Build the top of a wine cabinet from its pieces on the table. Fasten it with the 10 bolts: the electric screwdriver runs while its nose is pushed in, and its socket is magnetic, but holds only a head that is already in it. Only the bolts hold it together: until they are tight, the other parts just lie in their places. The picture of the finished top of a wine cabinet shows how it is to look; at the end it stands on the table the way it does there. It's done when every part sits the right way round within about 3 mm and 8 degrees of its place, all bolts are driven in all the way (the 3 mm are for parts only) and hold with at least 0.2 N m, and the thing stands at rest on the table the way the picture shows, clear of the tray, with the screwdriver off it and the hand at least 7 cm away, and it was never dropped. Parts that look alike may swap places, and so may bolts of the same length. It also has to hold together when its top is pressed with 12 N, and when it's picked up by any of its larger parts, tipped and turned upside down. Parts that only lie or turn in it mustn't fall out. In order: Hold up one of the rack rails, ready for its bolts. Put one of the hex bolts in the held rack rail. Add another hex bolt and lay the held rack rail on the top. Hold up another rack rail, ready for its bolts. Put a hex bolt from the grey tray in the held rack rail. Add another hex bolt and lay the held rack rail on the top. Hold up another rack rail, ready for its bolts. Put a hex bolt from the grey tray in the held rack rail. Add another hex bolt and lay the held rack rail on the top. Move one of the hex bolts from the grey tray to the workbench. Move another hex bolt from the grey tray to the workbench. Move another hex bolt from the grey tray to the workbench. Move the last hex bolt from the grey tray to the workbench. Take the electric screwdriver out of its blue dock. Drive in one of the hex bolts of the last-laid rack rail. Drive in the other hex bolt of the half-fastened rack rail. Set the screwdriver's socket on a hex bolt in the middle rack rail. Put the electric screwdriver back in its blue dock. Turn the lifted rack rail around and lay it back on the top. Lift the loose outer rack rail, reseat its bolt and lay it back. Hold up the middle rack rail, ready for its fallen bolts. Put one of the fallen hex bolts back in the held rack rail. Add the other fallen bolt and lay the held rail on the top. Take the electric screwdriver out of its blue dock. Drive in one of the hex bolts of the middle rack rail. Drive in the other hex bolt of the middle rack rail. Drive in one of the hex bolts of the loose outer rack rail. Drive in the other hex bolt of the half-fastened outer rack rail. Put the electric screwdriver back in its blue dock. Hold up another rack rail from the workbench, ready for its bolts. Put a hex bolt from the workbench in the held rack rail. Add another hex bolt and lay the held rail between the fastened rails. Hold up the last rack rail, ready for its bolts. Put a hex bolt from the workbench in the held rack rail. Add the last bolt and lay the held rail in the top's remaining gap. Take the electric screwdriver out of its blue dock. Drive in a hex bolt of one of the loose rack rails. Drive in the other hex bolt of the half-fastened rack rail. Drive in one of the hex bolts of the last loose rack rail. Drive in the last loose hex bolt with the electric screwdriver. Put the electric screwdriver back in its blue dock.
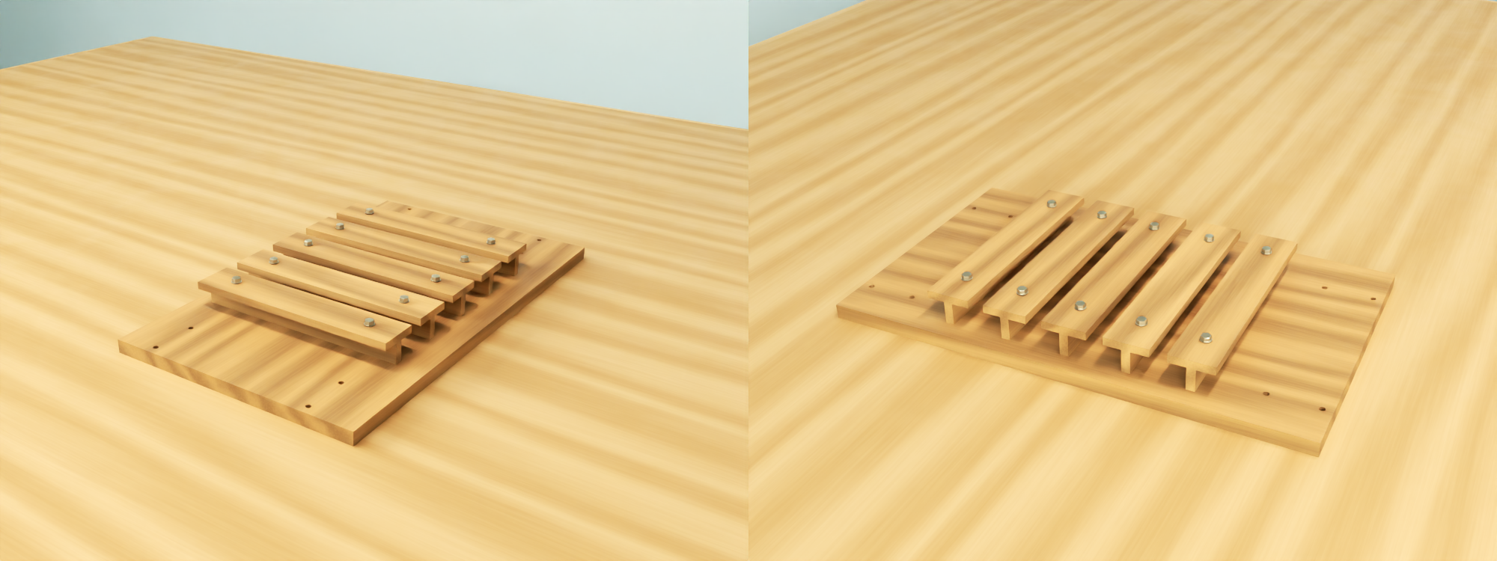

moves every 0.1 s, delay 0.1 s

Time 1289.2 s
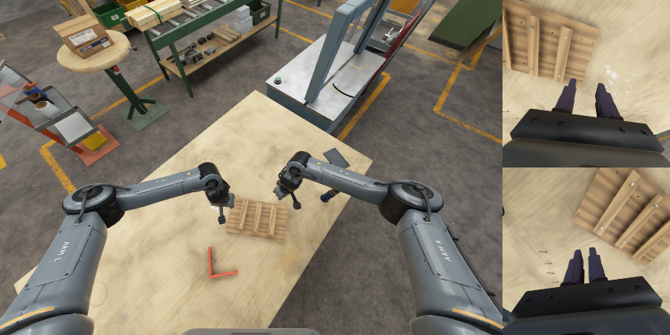C565 R534700307502600501418502443016e593600272 L467701295504600503401504513035e398606270 E500564

R526471502500479500539 L516506491507523491500
R528469503500477500500e523468498 L517507490508525490500
R529470503500477500500 L518506490508526490500
R531473503500477500500 L518506489508526490500e489501493
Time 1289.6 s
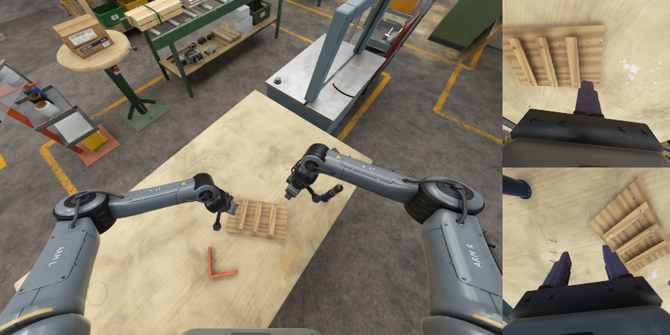C565 R545687308502600502441503419062e604588270 L475703291520597510413513548000e392608266 E500564

R535480502499477500500e522479488 L519506488508526490500
R538486503499477499500 L518506488508526490500
R540490504500477499500 L518507488508526490500
R542493503500477500500 L517507487508526490500
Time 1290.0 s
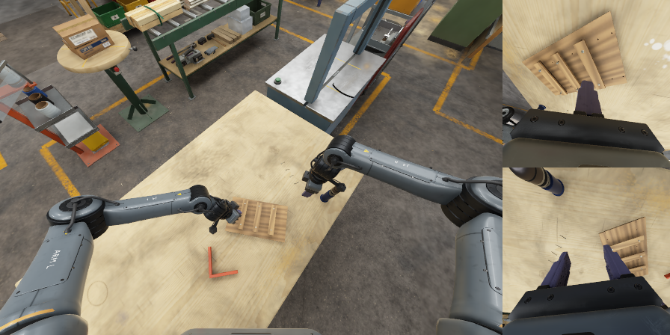C565 R561680310502600502473502404062e613582264 L483707285538592509441516579000e389609264 E500564

R544494503500477500500 L518506487508526490500
R543494504500477500500 L518506488508526490500
R543494505500477500500 L518506487508526490500
R541495505500478500500 L516506487508525490500
